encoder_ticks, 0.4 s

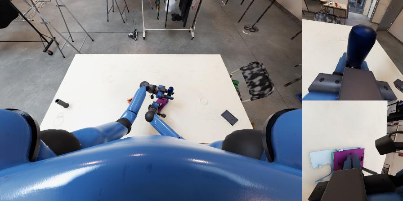R joints -45 -7 97 -46 -70 -17, 457 -49 34, 72 -24 -65, 61 -21 76, 8. L joints -21 18 74 70 -80 -85, 475 -161 142, -16 -93 -34, -99 17 0, 35. Torso joints 676. Base. Head 0 63. Camera 91 0 822, 45 0 -89, 0 -100 0
1531,1967,3153,1520,1246,1855,8,1805,2248,2891,2842,1140,1086,35,676,0,0,2048,2048,2768

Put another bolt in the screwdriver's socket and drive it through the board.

1535,1968,3147,1525,1252,1853,9,1805,2249,2883,2845,1141,1083,1,676,0,0,2048,2049,2768
